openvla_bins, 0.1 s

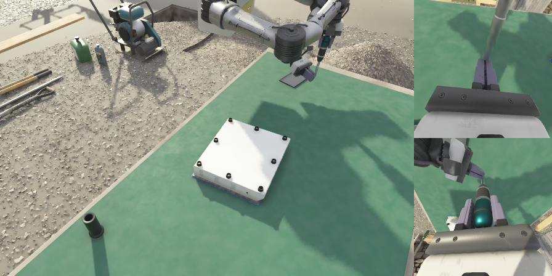R 517 -416 1253, 0 70 71, 97 16 -16, 31. L 509 -296 1387, 58 74 -33, -79 43 -43, 2. Base. Camera 878, -1 -71 -70

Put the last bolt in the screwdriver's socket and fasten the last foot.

128 128 128 128 139 139 0 128 128 128 128 128 128 0 128 128 128
